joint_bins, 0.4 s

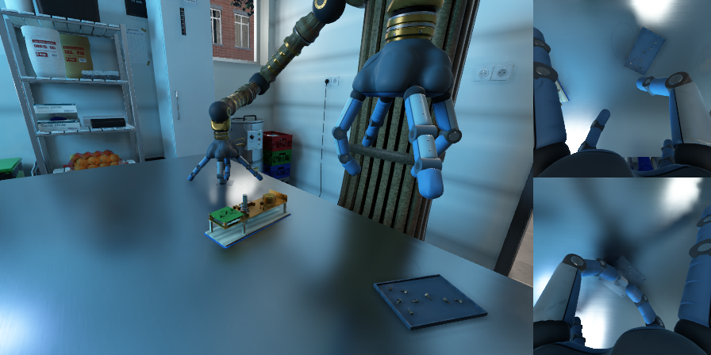R joints 80 53 -117 103 49 -78 -14, 506 -354 4, -3 2 -100, 64 77 0, 28, tips 0 -24 163, 146 0 158, 0 23 162, -145 0 158. L joints 69 74 -102 119 70 -87 6, 559 327 239, 0 0 -100, -70 71 0, 77, tips 0 48 178, 145 0 159, 0 -49 179, -146 0 158. Torso joints 470. Base. Camera 945 519 345, -57 -76 -32, -80 60 1

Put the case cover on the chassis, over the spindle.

128 128 128 128 128 128 128 30 128 131 128 128 128 128 128 125 129 128 128 128 128 128 128 128 128 128 128 101 128 128 128 128 128 128 128 128 128 128 128 128 128 128 128 128
